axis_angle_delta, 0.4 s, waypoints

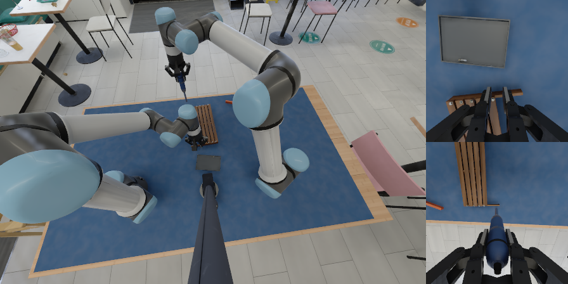R 585 86 280, 0 0 -100, -5 100 0, 30. L 261 33 67, -12 -7 -99, 11 99 -8, 20. Camera -99 -8 843, 43 -6 -90, -13 -99 0

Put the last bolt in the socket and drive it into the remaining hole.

right position: 0.0 0.0 0.1; rotation: 0.52 -0.85 -0.06 0.1; gripper: 0.0
left position: -4.5 -6.9 -0.7; rotation: 0.36 -0.76 -0.53 8.0
